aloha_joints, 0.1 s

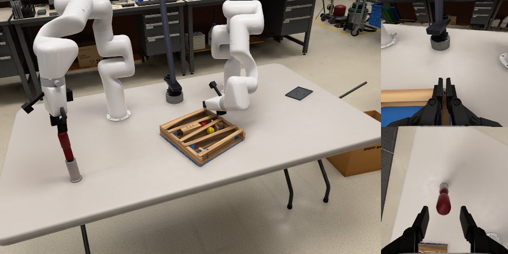R joints -8 0 -18 113 -6 61 45, 501 -567 261, 5 -13 -99, -93 -37 0, 58. L joints 22 26 0 124 35 91 -164, 261 99 84, -88 -26 -40, -28 96 -3, 6. Camera 1566 -414 833, -81 26 -53, 33 94 -4
[0.380, 0.458, -0.004, 2.170, 0.606, 1.580, -2.862, 0.07, -0.131, 0.002, -0.323, 1.970, -0.109, 1.071, 0.788, 0.65]

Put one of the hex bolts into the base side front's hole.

[0.380, 0.460, -0.003, 2.166, 0.606, 1.582, -2.861, 0.23, -0.131, 0.002, -0.323, 1.970, -0.110, 1.071, 0.789, 0.65]
